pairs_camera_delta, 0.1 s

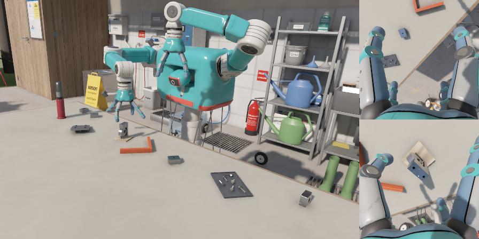R -250 -16 1162, -5 95 31, 37 -27 89, 106, tips 0 -60 123, 95 0 110, 0 59 123, -96 0 109. L -25 -181 973, -6 95 31, -68 -27 69, 126, tips 0 73 123, 73 0 123, 0 -73 123, -73 0 123. Base. Camera 470, 6 -95 -31

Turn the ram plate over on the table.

R: position x=-11 y=-8 z=-1 rotation rx=-0.1 ry=+2.9 rz=+0.9 grip=-9 thumb thumb_x=+0 thumb_y=+4 thumb_z=+0 index index_x=+2 index_y=+0 index_z=-1 middle middle_x=+0 middle_y=-5 middle_z=+0 ring ring_x=-1 ring_y=+0 ring_z=+0 | base forward=+0 left=+0 turn_left=+0.0
